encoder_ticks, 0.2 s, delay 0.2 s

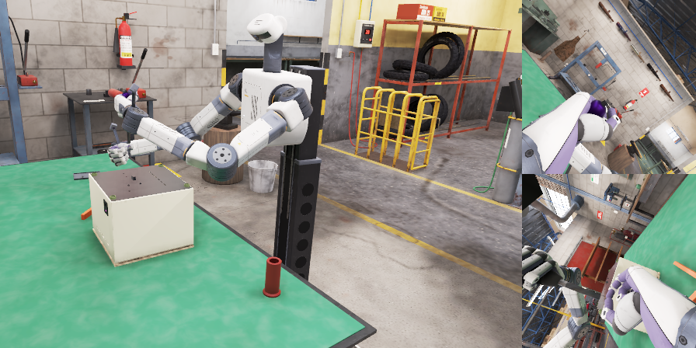R joints 37 26 -35 65 142 -67 8, 581 -75 221, -48 82 30, 85 52 -8, 0, tips 17 39 106, 19 52 109, 7 43 68, -10 41 61, -21 40 55. L joints 59 13 -49 77 133 -47 18, 542 -132 399, -64 -76 9, -77 63 -11, 0, tips 35 -63 103, 19 -37 69, 5 -36 69, -9 -32 65, -22 -30 62. Torso joints 679. Base. Camera 834 1456 655, -44 -84 -32, -89 45 5
2473,2342,1655,2785,3661,1283,2137,0,17,39,106,19,52,109,7,43,68,-10,41,61,-21,40,55,2717,2198,1486,2929,3557,1509,2257,0,35,-63,103,19,-37,69,5,-36,69,-9,-32,65,-22,-30,62,679,0,0,2048

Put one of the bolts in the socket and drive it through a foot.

2473,2342,1655,2786,3661,1283,2137,0,18,41,105,20,50,107,6,43,69,-10,41,61,-21,40,55,2720,2199,1485,2930,3556,1509,2258,0,34,-65,102,20,-45,59,5,-46,57,-10,-43,52,-22,-40,46,679,0,0,2048
